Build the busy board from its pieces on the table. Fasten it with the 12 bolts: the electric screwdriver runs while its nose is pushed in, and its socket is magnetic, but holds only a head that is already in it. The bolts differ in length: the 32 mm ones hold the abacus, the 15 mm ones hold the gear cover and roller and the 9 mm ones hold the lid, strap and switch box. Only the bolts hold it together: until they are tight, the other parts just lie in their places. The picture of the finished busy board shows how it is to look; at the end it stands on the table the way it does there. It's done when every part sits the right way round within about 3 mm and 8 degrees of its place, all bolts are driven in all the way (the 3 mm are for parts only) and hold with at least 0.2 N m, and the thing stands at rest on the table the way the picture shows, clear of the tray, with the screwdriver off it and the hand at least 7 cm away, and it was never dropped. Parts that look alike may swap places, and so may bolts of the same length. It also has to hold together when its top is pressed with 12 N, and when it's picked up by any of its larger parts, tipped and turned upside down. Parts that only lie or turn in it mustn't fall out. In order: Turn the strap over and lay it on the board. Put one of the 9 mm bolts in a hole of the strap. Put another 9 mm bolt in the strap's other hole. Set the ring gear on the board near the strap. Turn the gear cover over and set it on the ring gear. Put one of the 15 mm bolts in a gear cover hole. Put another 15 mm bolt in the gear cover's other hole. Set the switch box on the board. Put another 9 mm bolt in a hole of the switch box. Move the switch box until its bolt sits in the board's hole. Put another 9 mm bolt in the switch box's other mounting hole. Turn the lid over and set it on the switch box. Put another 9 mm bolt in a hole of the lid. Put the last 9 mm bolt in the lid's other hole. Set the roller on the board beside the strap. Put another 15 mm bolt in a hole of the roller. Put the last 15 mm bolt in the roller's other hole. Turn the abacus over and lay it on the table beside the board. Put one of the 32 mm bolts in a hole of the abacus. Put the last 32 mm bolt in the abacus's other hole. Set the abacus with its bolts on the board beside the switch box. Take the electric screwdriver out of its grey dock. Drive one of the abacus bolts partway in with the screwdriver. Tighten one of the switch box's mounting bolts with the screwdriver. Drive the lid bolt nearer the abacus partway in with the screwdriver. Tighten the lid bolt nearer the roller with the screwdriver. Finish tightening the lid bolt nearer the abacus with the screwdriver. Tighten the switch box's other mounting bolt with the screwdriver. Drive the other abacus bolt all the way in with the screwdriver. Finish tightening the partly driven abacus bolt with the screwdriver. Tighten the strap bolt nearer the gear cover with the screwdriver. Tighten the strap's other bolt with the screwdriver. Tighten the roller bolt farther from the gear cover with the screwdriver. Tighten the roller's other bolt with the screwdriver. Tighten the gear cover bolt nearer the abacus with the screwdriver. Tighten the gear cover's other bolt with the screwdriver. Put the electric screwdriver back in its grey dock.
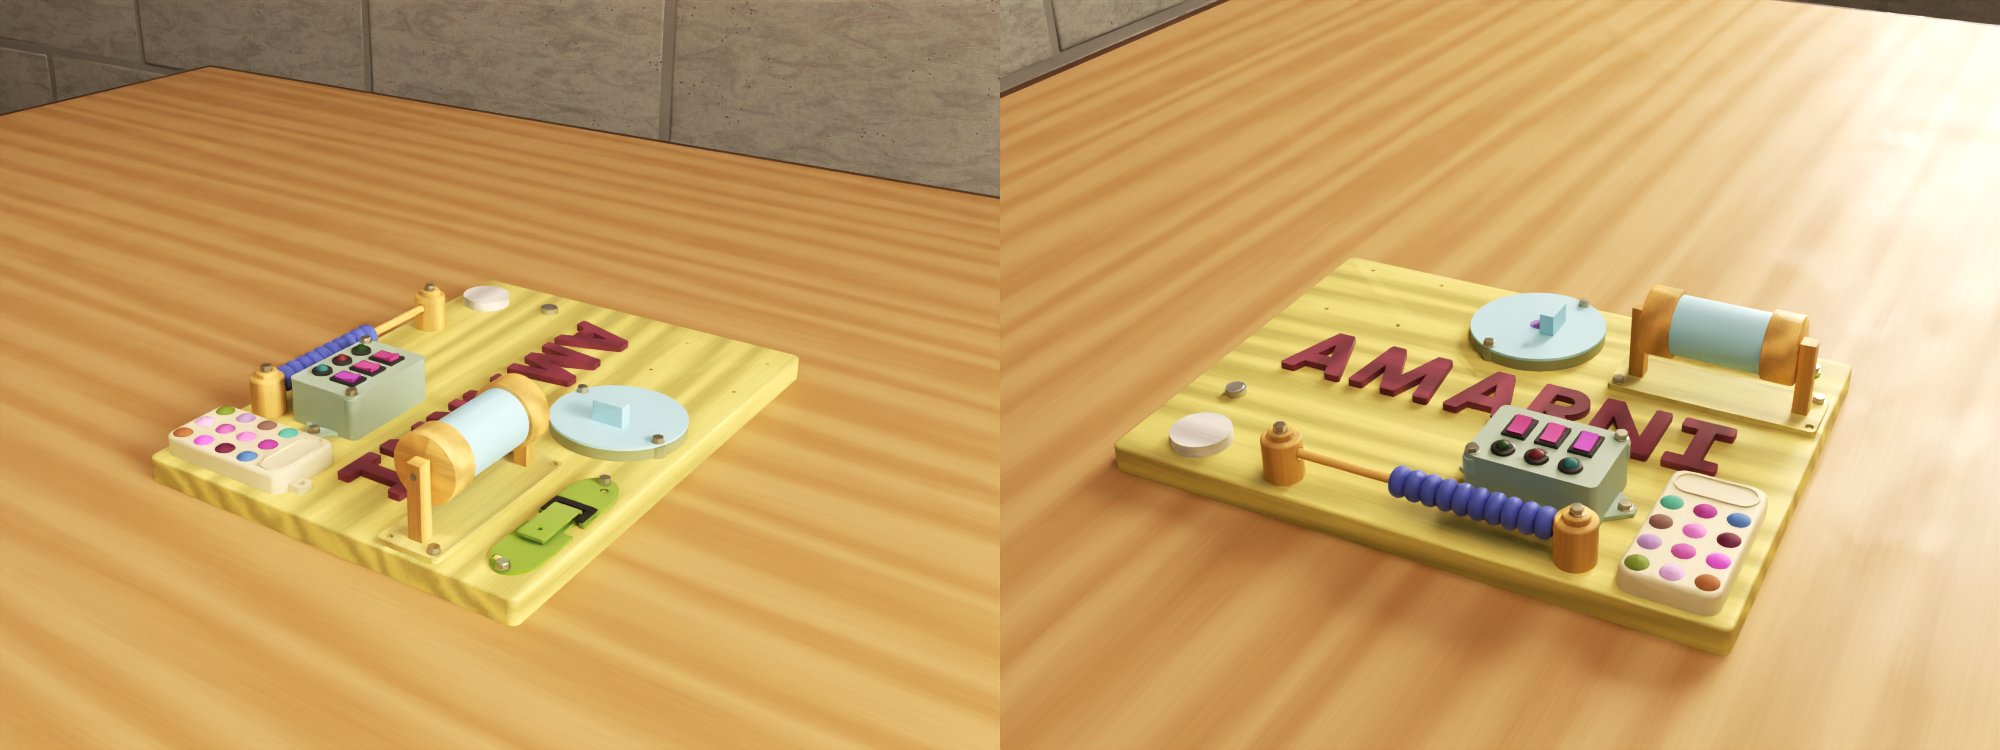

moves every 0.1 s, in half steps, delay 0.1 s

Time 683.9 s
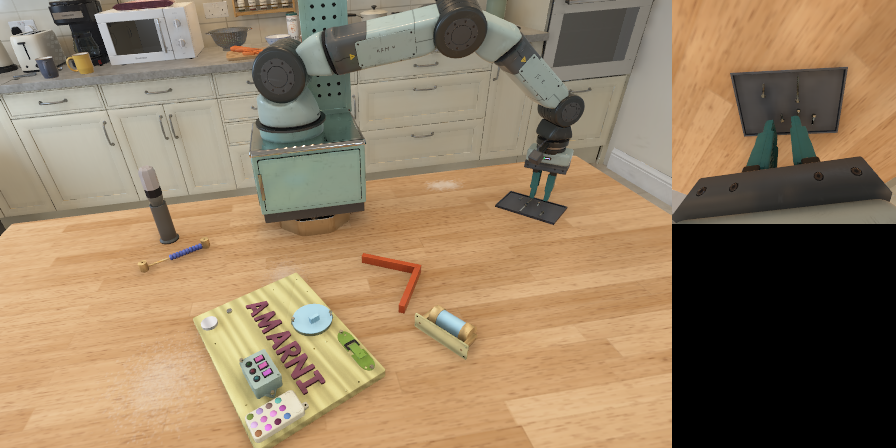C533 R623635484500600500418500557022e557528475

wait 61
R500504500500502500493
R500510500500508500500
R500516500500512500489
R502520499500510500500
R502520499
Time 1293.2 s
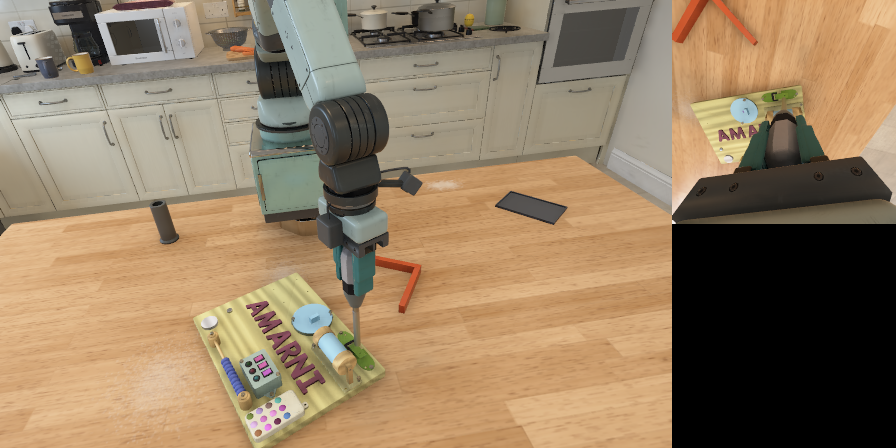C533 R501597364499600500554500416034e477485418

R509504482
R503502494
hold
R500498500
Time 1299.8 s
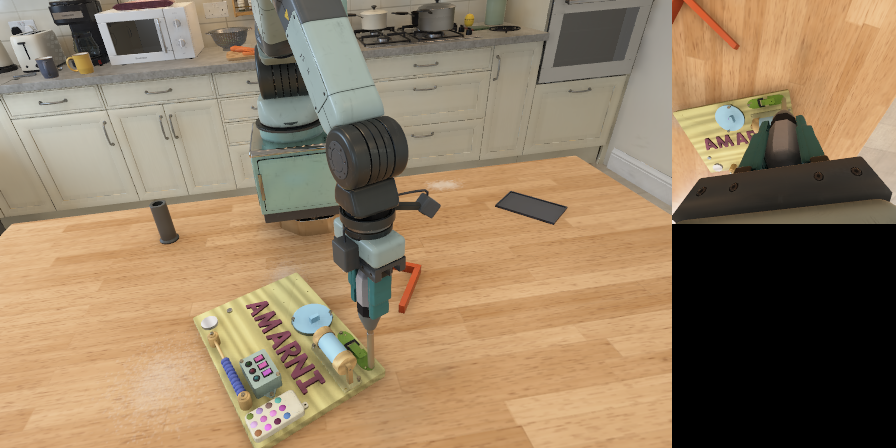C533 R504603360500600498553499415034e479489415

R499504503
R499504503
R499504503
hold
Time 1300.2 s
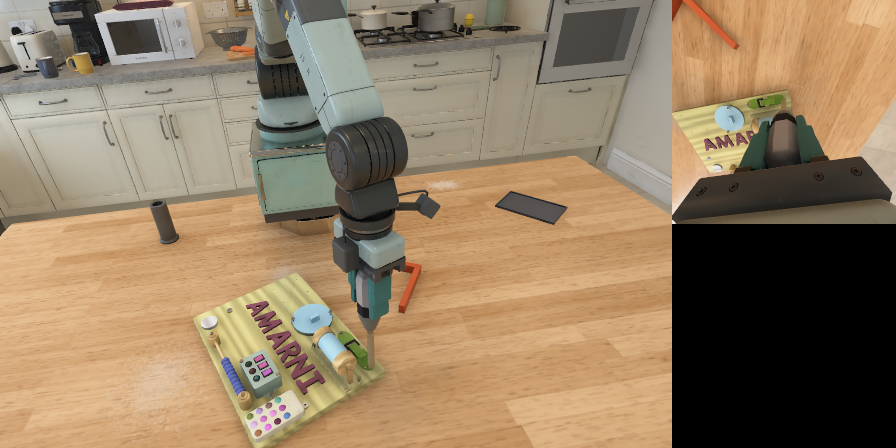C533 R504603360500600498553499415034e479489415

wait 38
R499502503
hold
R497502504
R497502504503500501500
hold
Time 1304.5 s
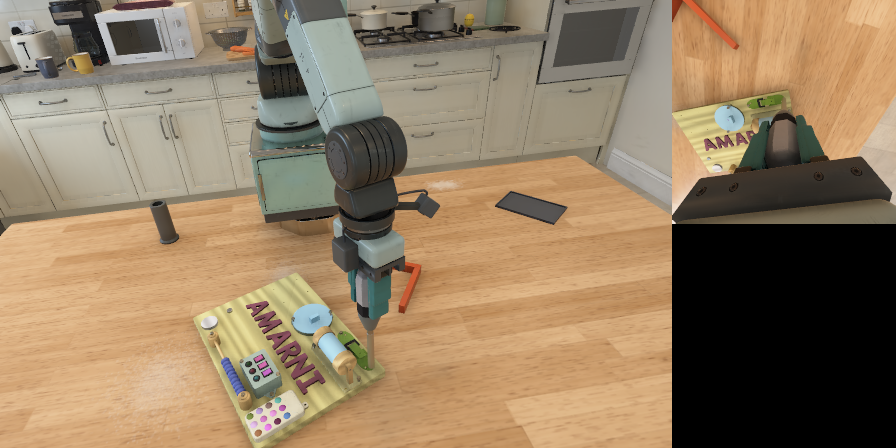C533 R504603361500600498553498415034e479489415

hold
R498500501
hold
hold
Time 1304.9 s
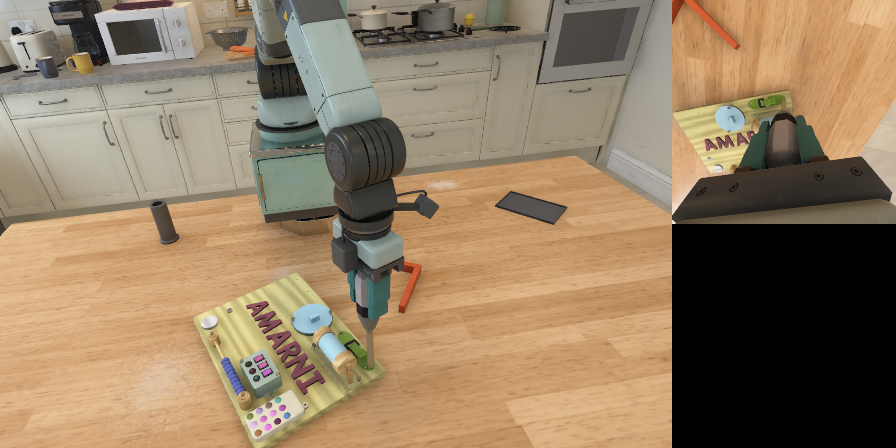C533 R504604361500600499553499415034e478489415

hold
hold
hold
hold
hold
hold
hold
R498500501
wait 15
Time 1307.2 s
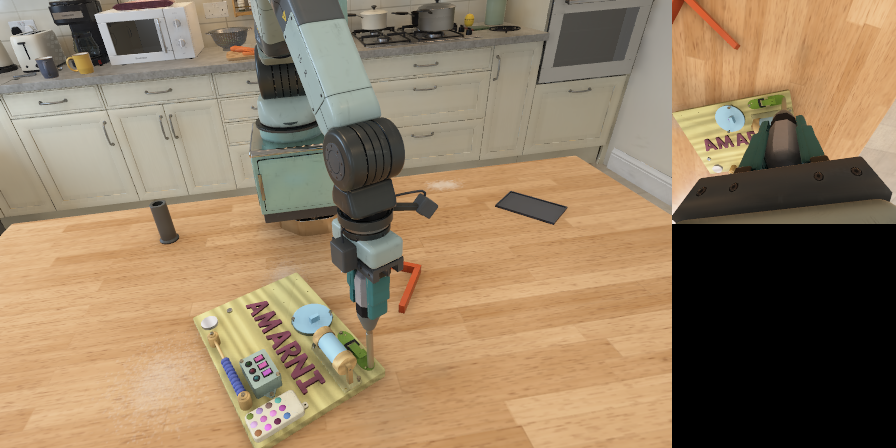C533 R504604361500600499553499415034e478489415

hold
hold
hold
hold
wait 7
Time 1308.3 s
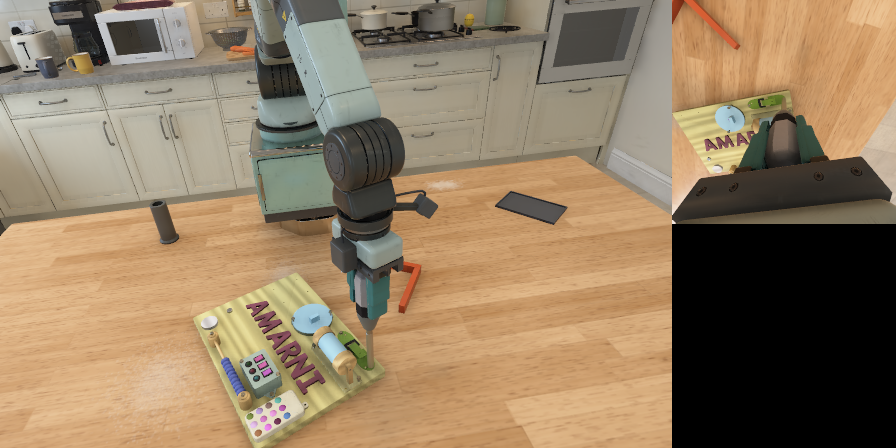C533 R504604361500600499553499415034e478489415

hold
hold
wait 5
R501500502
R501502502
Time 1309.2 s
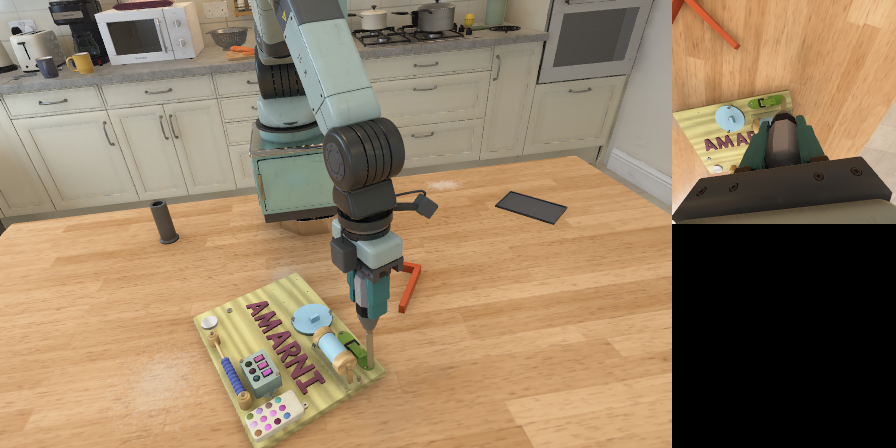C533 R504604361500600499553499415034e478489415

hold
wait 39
R500500500
hold
R500498500
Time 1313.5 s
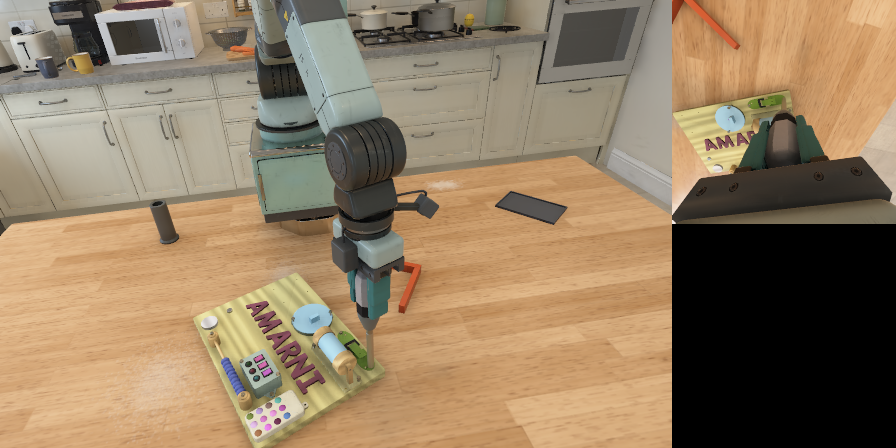C533 R504604361500600499553499415034e479489415

R500496500
R500494500
R502492499
hold
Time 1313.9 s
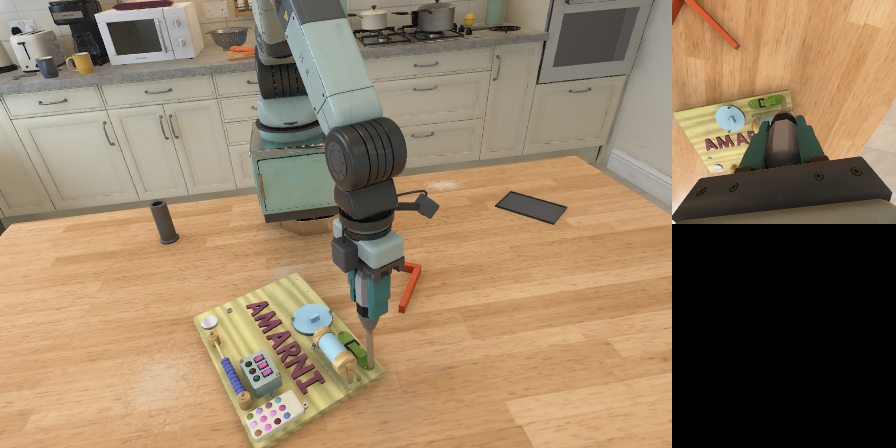C533 R504603361500600499553499415034e479489415

hold
hold
hold
hold
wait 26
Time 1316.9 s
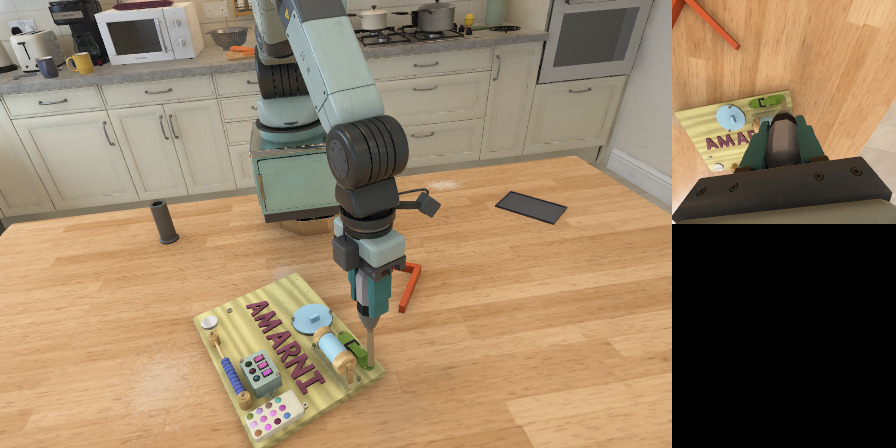C533 R504603361499600499553500415034e479489415

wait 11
R500500500
R498500501
R498502501
hold
R500502500
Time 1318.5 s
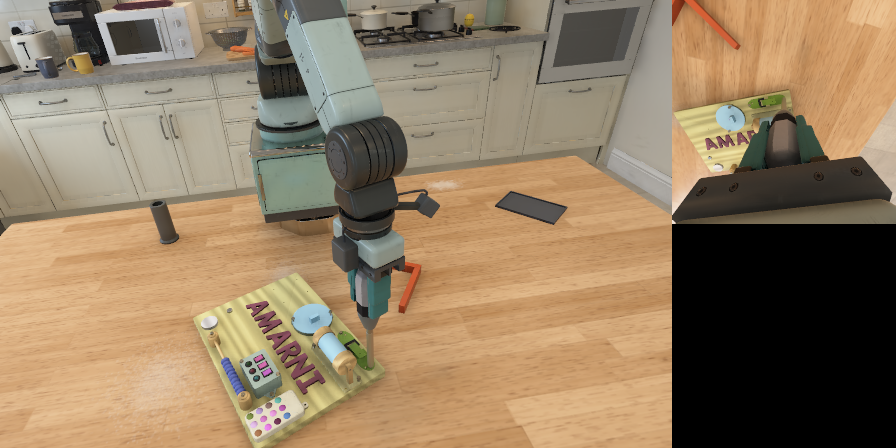C533 R504603361500600499553499415034e479489415

R500504500
R500504500
R500506500e495506496
R500508500
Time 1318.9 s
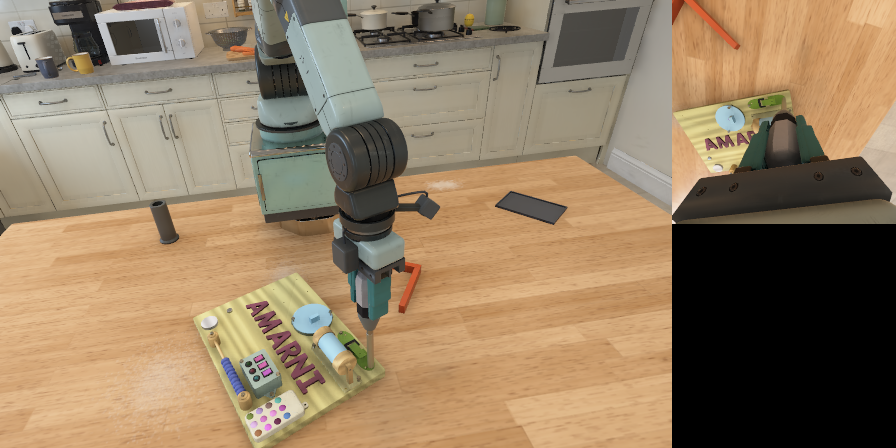C533 R504604361499600499553500415034e479489415

R500512500
hold
hold
hold
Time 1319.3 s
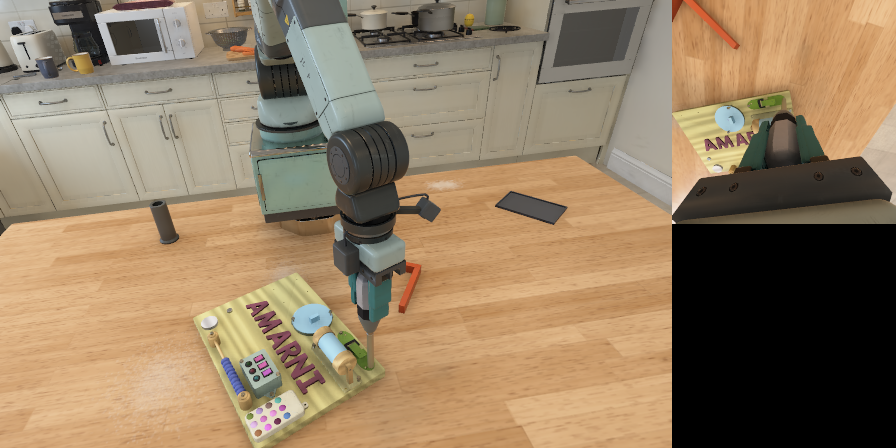C533 R504605361499600499553500415034e479490414

R498508501
hold
hold
R498508501
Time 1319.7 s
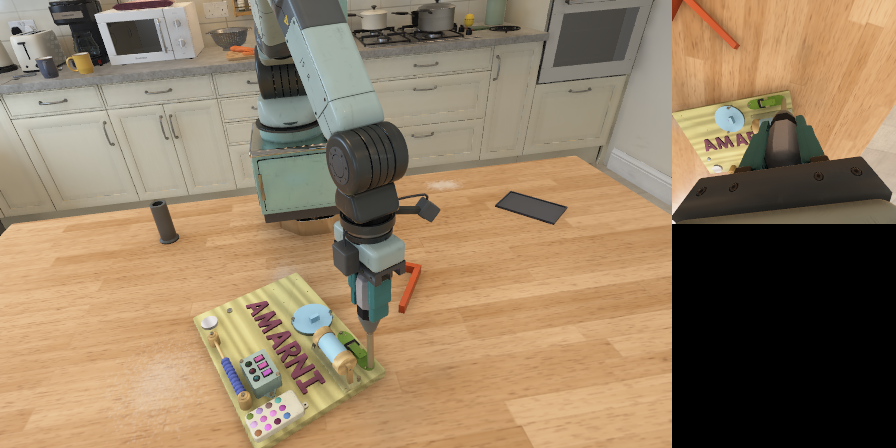C533 R504605361499600499553500415034e478490414

hold
hold
hold
hold
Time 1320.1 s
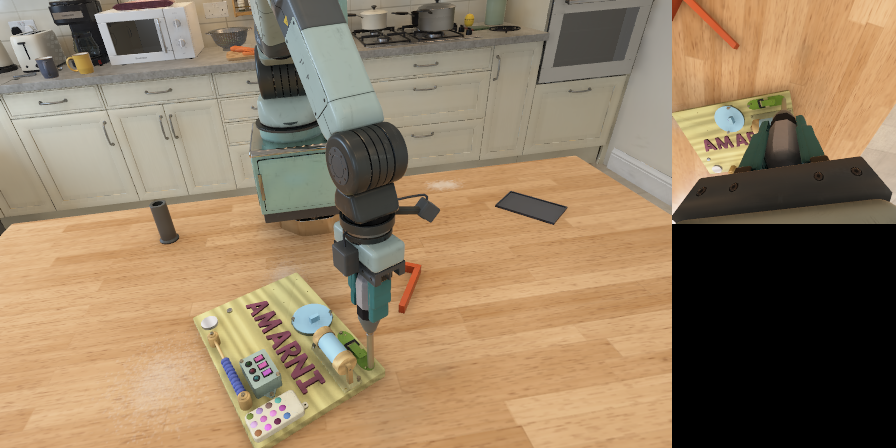C533 R504605361499600499553500415034e478490414

hold
hold
R500508500
hold
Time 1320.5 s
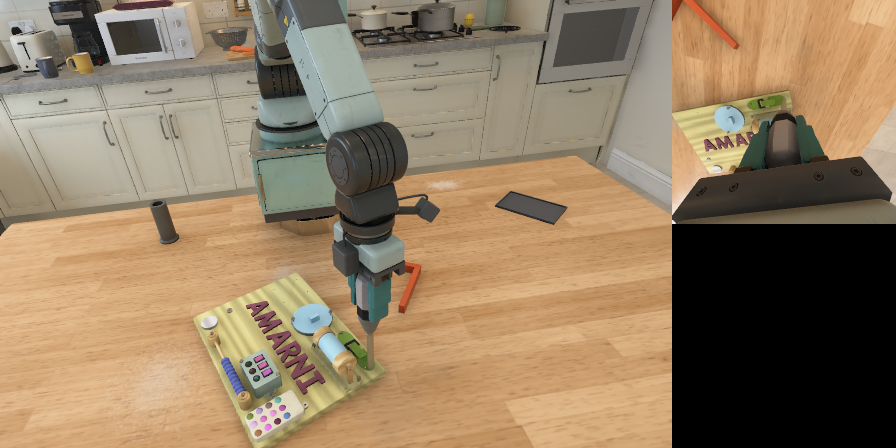C533 R504605361499600499553500415034e478490414

hold
hold
hold
hold
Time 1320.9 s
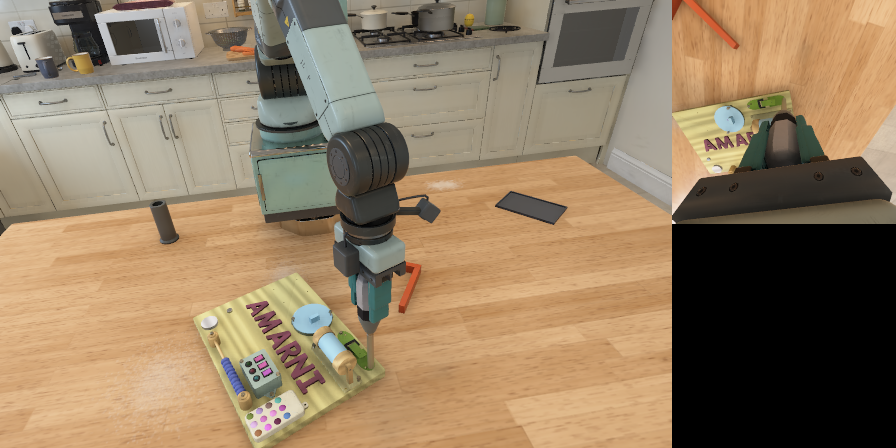C533 R504605361499600499553500415034e479490414

hold
R500508500
hold
hold
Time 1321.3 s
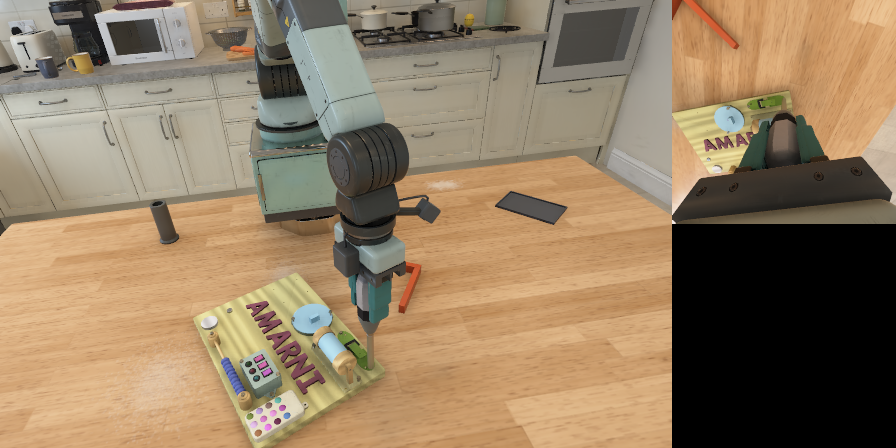C533 R504605361499600499553500415034e479490414

R498508501
hold
hold
R500508500
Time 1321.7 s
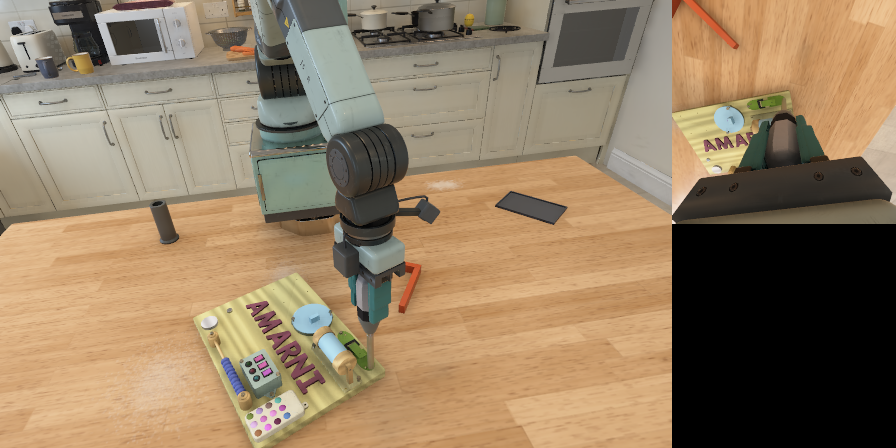C533 R504605361499600499553500415034e478490414

hold
hold
R498506501
hold
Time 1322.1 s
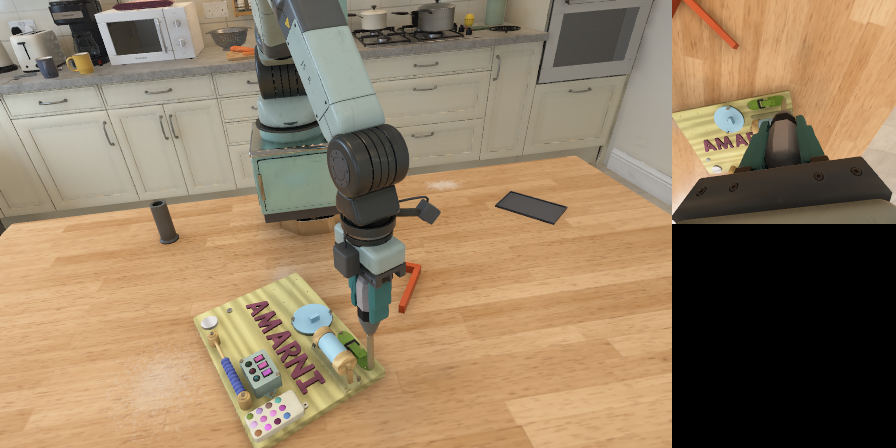C533 R504605361499600499553500415034e479490414

R498508501
hold
hold
hold
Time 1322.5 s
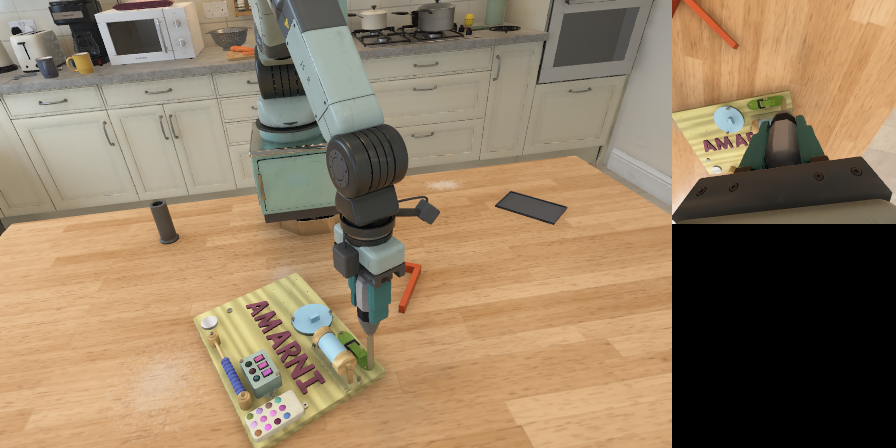C533 R504605361499600499554500416034e478490414

hold
hold
hold
hold
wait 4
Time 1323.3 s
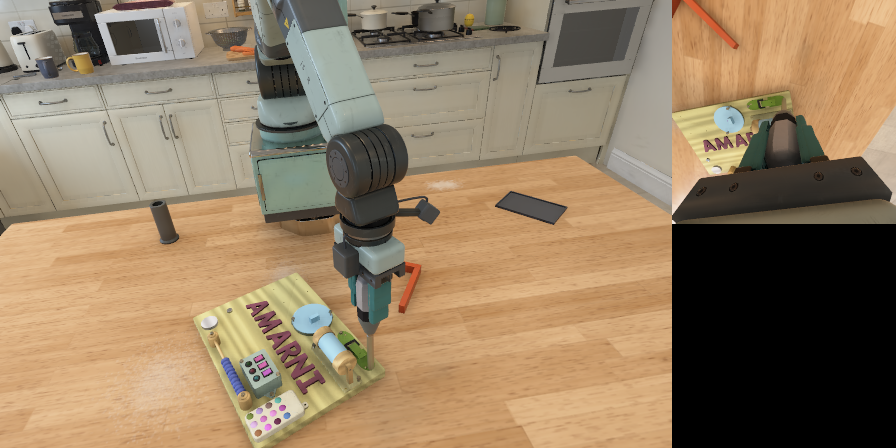C533 R504605361499600499553500415034e478490414

hold
hold
hold
hold
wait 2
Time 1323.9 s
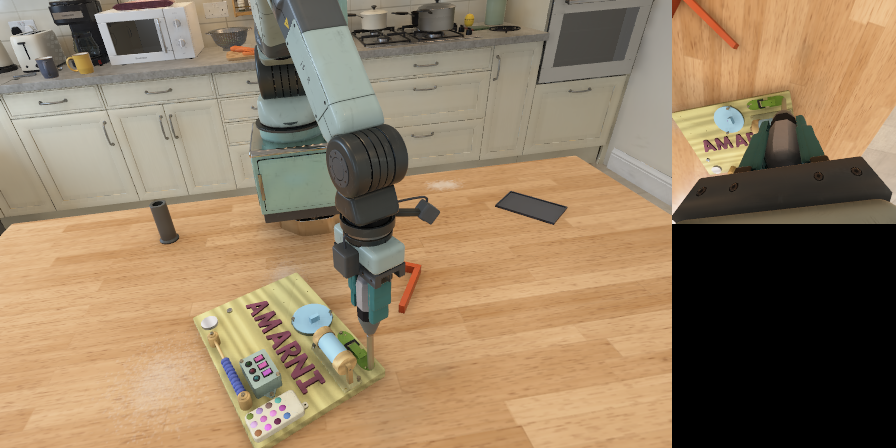C533 R504605361499600499553500415034e478490414

hold
hold
hold
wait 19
R498500501500498500500
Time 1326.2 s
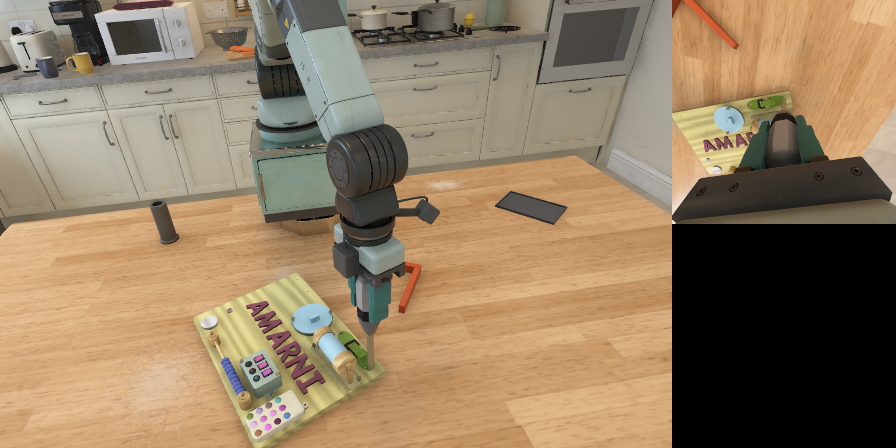C533 R504605361499600499553500415034e478490414

R498476501500494500500
R497458499500490500500
R499466498
R501482497500496500500
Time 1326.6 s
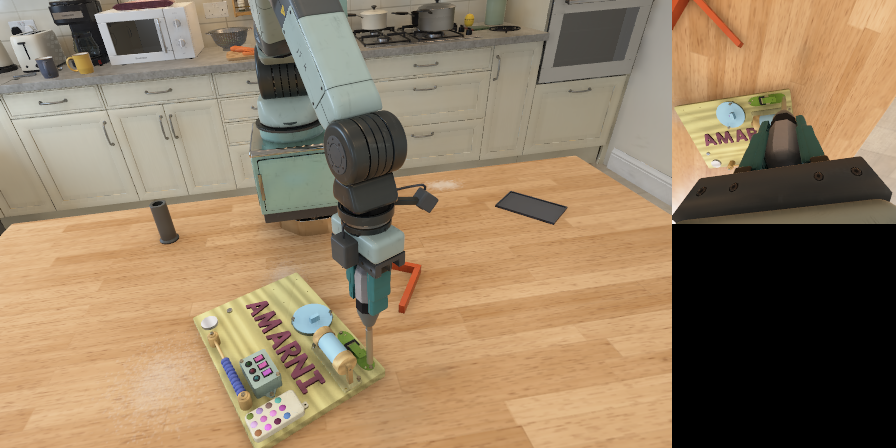C533 R504600360499600499557500418034e477487416

hold
hold
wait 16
R499490498
R495482494500502500500
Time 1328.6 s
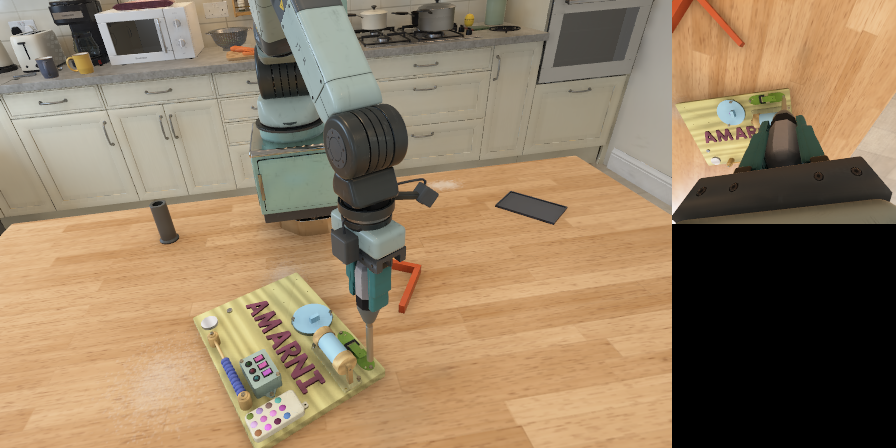C533 R504599360499600499558500418034e477487416

R490468485500504500500
R483460477500504500500
R481476472500506500500
R476506472500506500500
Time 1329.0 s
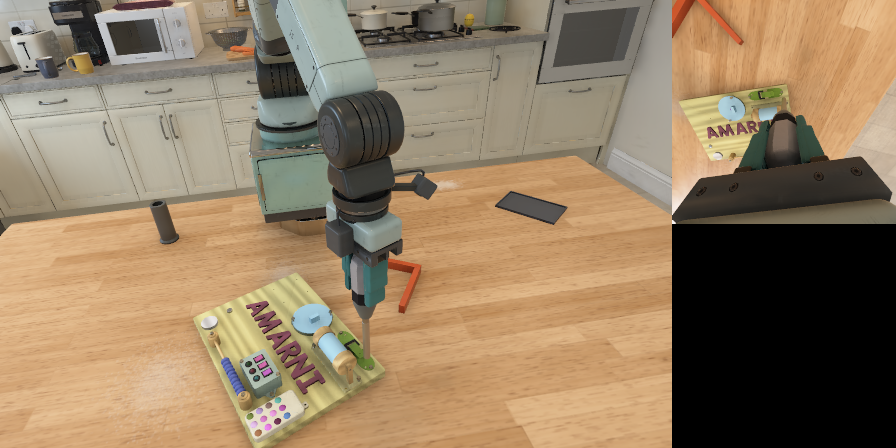C533 R502593357500600499556499417034e475486417

R482522478
R489522488500502500500
R497512495
hold
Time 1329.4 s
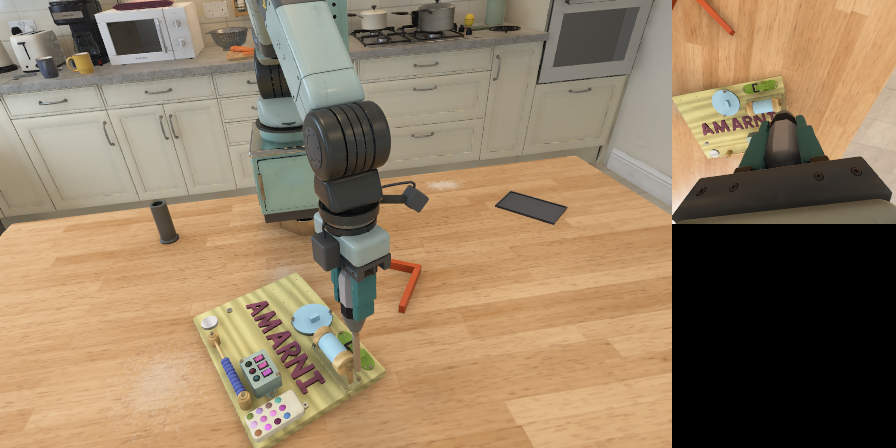C533 R498597353499600499553500415034e475490414

hold
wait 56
R501500502
R502504504
R503508505
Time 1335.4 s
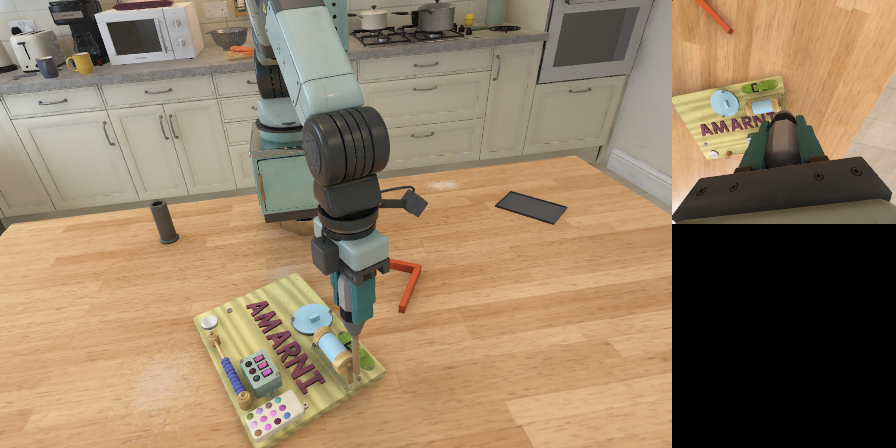C533 R498598353499600499553500415034e475490414

R503510505
R505508504
R504508503
R501508502
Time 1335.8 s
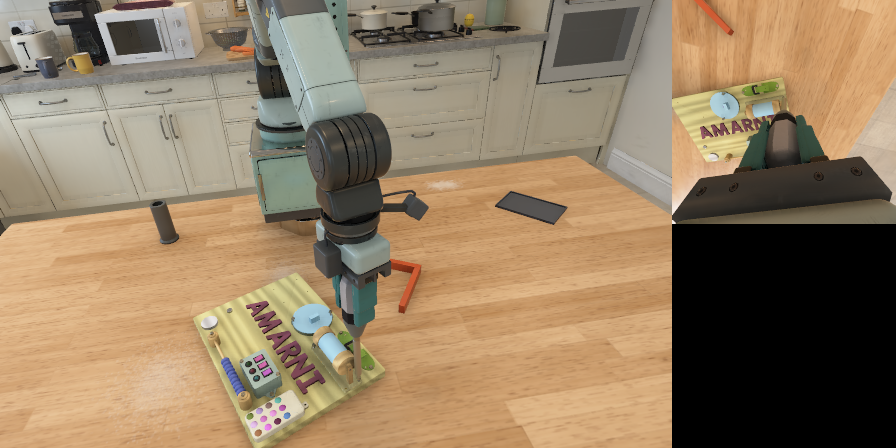C533 R499600354499600499553500415034e475490414

R498510501
R498510501
hold
R500504500
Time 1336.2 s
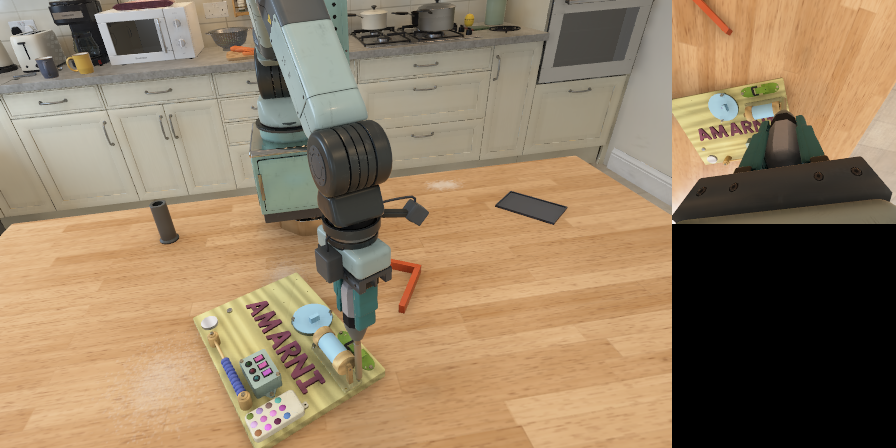C533 R499602354499600499553500415034e476491413

hold
R500504500
R498508501
R498508501
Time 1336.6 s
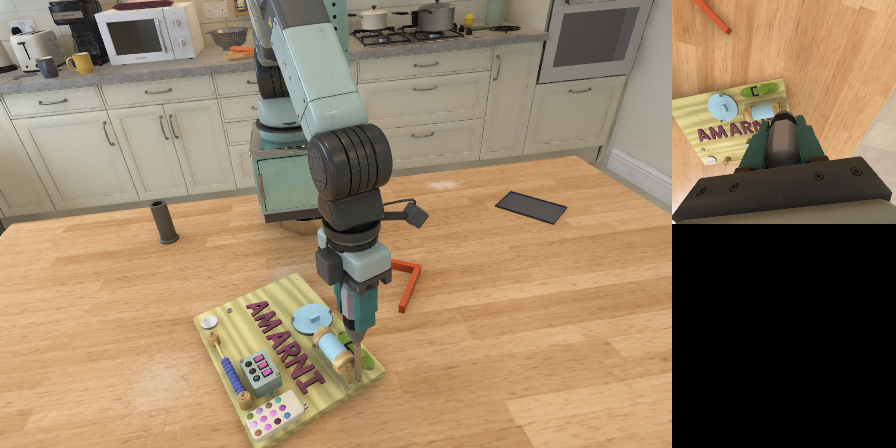C533 R499603354499600499553500415034e476492413

R497512499
hold
hold
R500506500
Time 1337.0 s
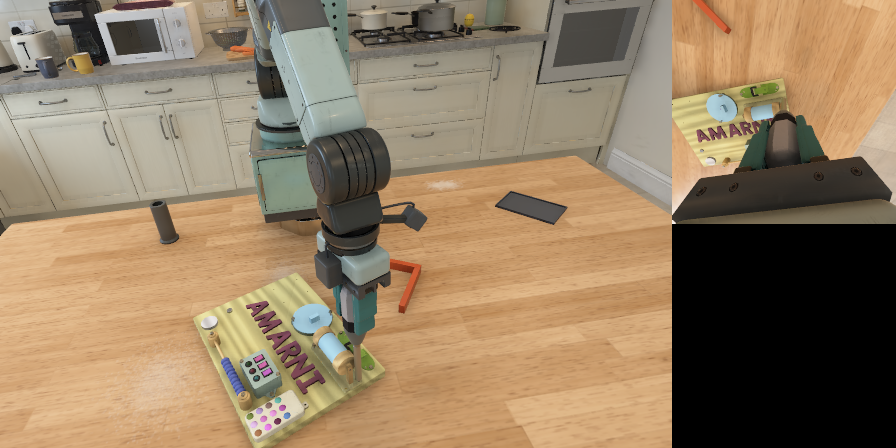C533 R499604354500600500553500415034e475492412

hold
hold
hold
R498506501
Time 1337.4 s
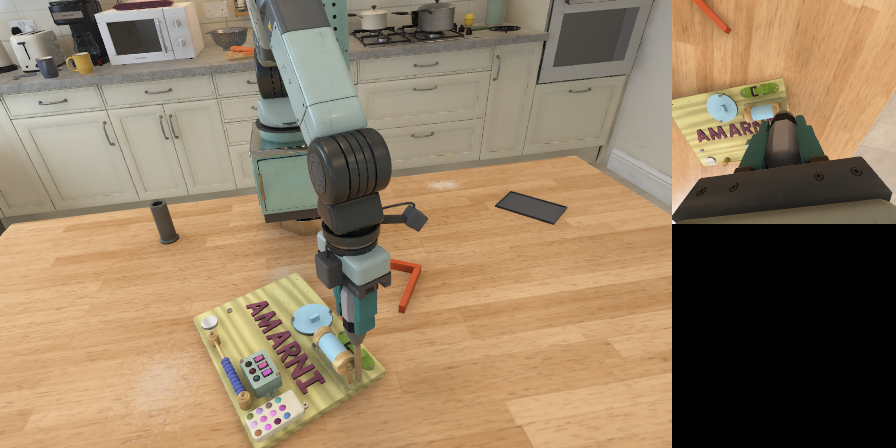C533 R499604354499600500553500415034e476492412

R498508501
hold
hold
R498506501
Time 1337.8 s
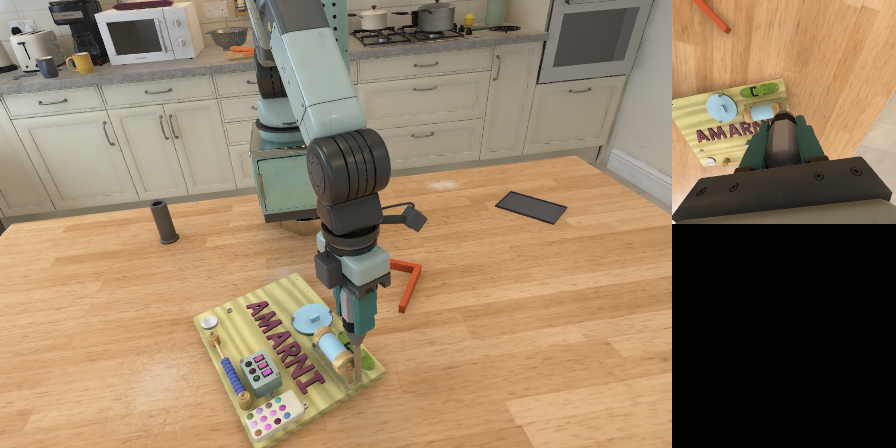C533 R499604354500600500553500415034e476492412

hold
hold
R500506500
hold
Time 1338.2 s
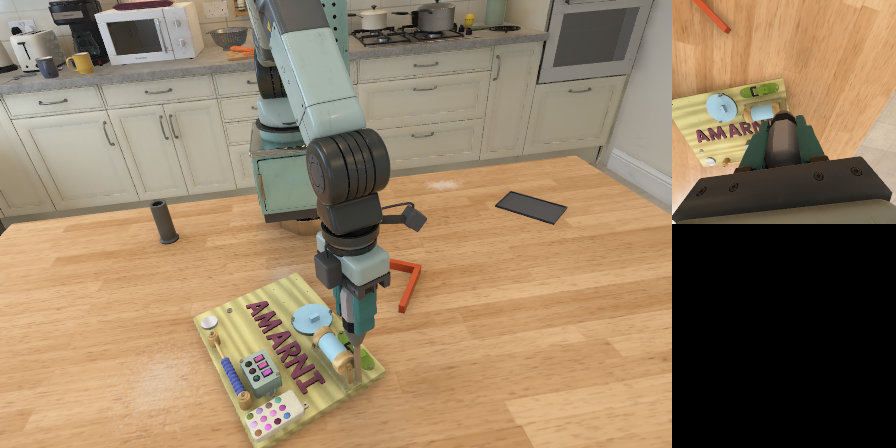C533 R499604354500600500553500415034e475492412

hold
hold
R498506501
hold
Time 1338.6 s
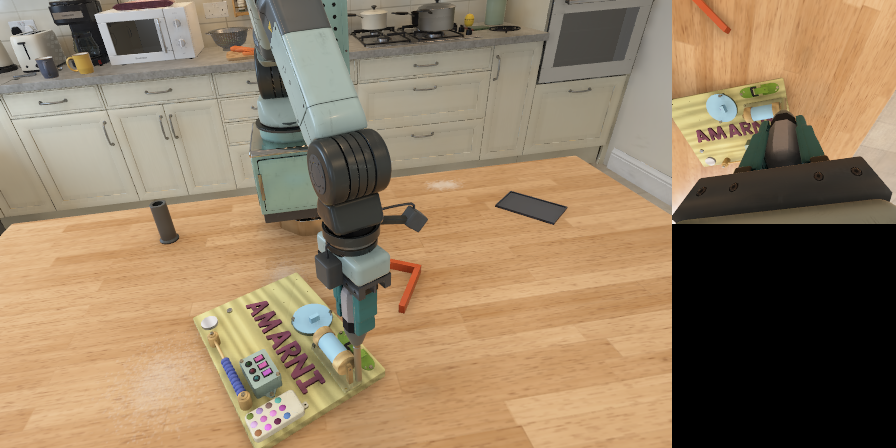C533 R499604354499600500553500415034e476493412

hold
R500506500
hold
hold
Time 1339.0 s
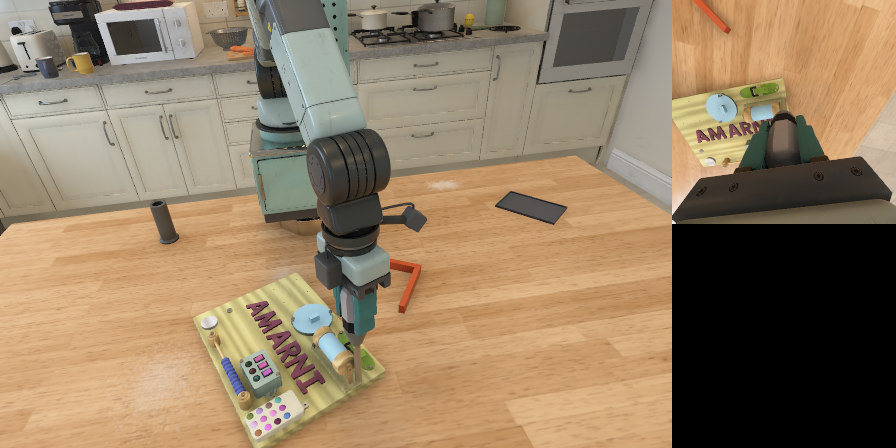C533 R499604354499600500553500415034e476493412

R500508500
hold
hold
hold
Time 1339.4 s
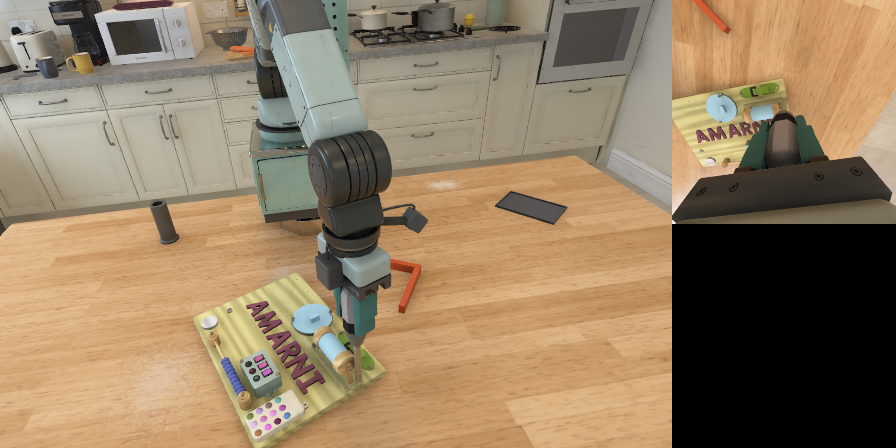C533 R499604354499600500553500415034e476493412

hold
R501506502
hold
hold
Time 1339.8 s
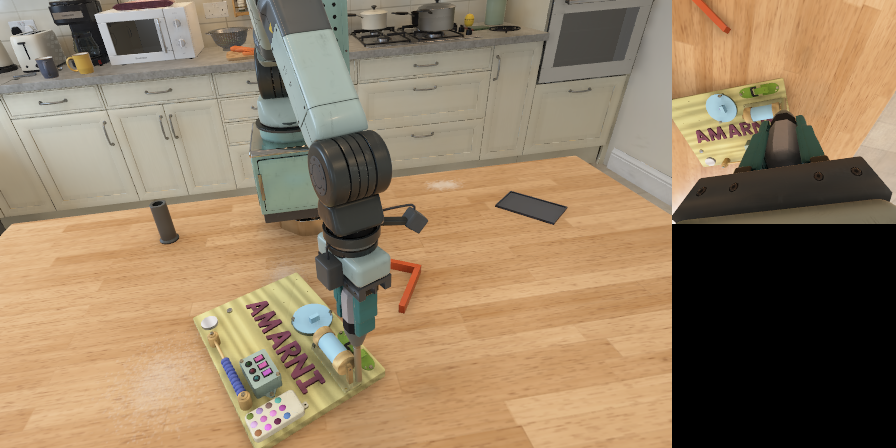C533 R499604354499600499553500415034e476493412

R502508499
hold
R500506500
Re492504497
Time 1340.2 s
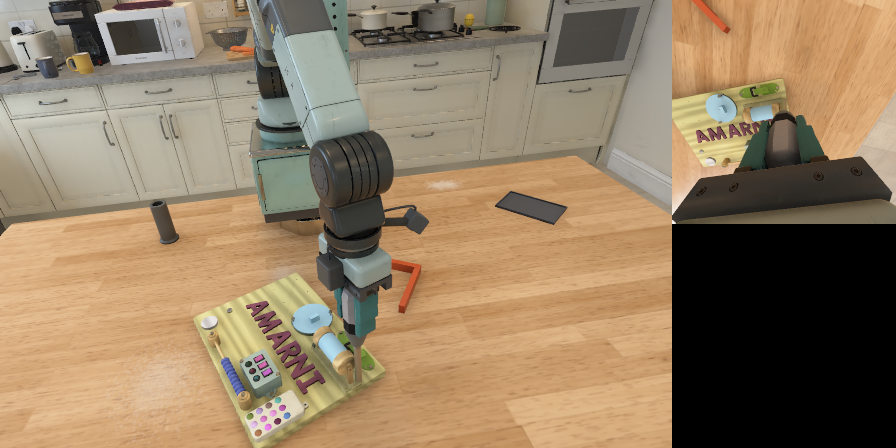C533 R499605354499600500553500415034e476493412

hold
R501508502
hold
R500508500
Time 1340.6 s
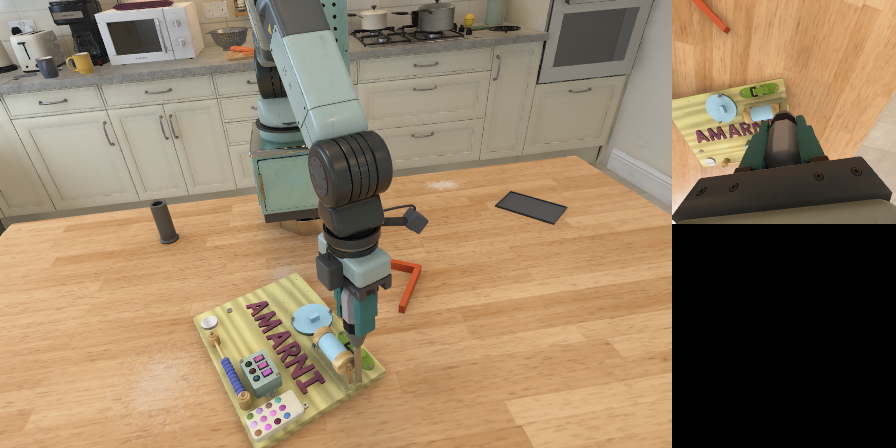C533 R499605354499600500553500415034e475493412

hold
hold
R498508501
hold
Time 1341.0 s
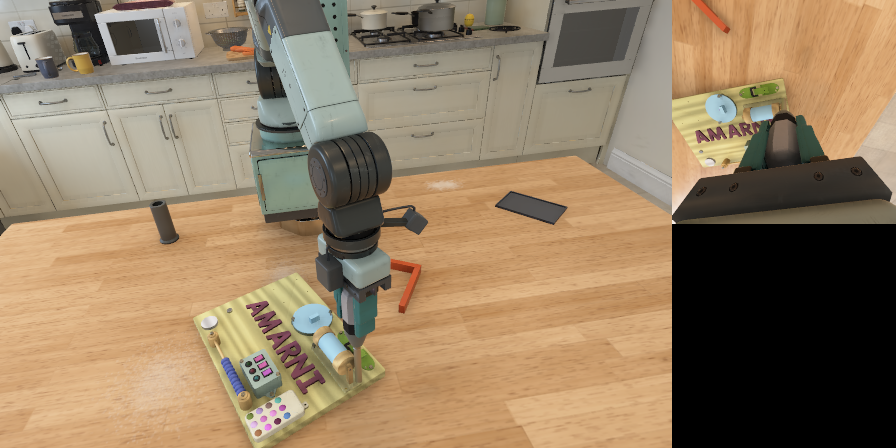C533 R499605354499600500553500415034e475493411

R500508500
hold
hold
hold
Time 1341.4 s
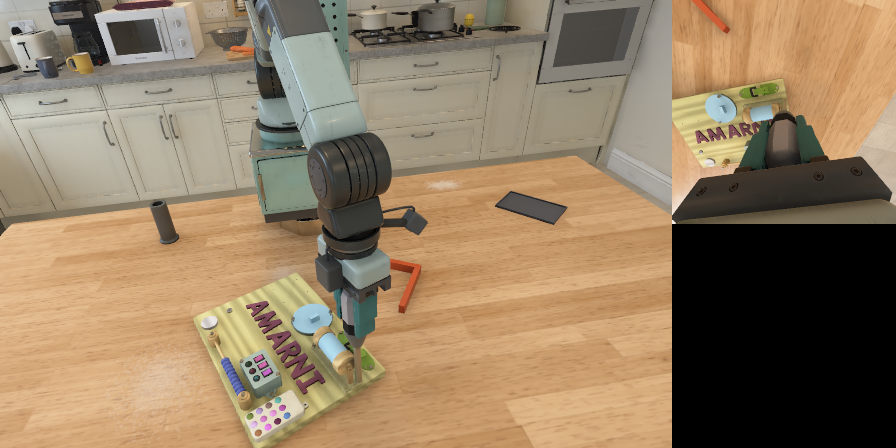C533 R499605354499600500553500415034e475493411

hold
hold
hold
hold
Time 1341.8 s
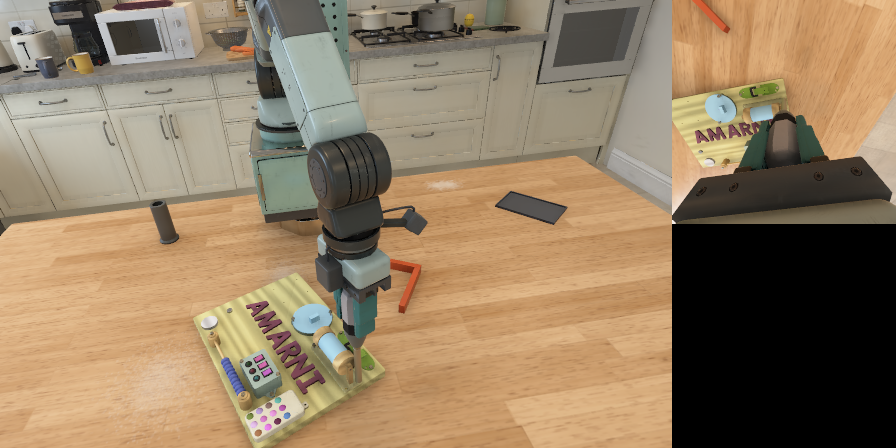C533 R499605354499600500553500415034e475493411

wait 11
R500504500
R500480500498494501500
R500460500498490501500
R500464500500492500500
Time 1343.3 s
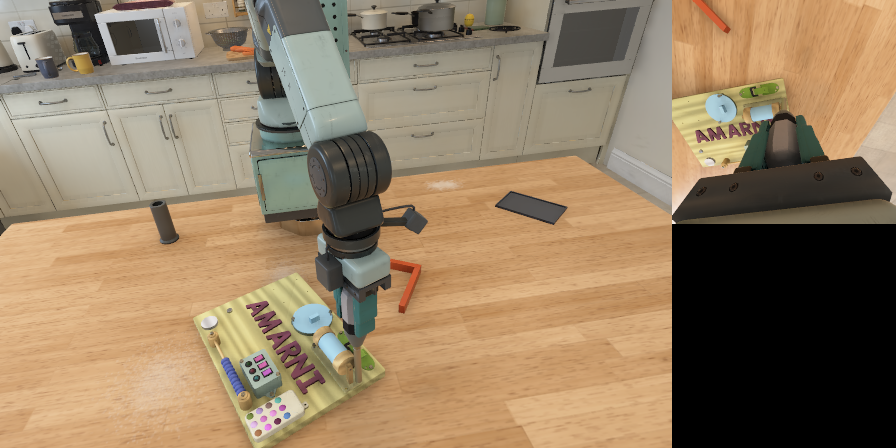C533 R499603354499600499556500417034e475491413

R501482502500496500500
hold
R500498500500500500500
hold
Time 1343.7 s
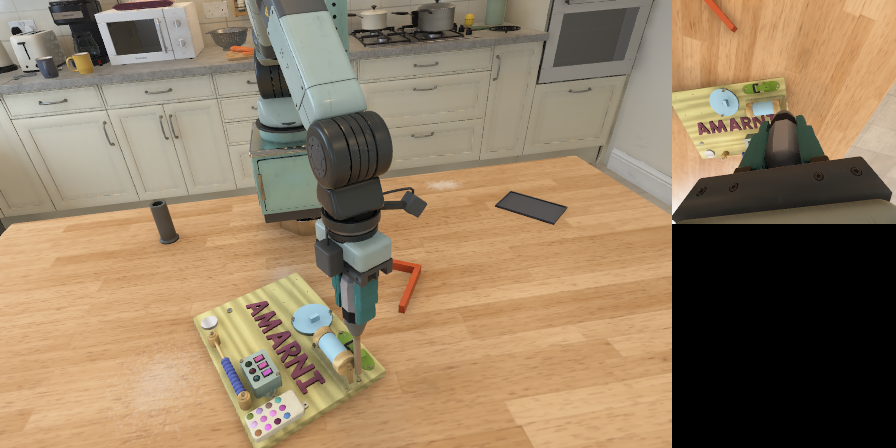C533 R499599354499600499558500418034e474490414

hold
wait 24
R500494500
R498484501
R498468501
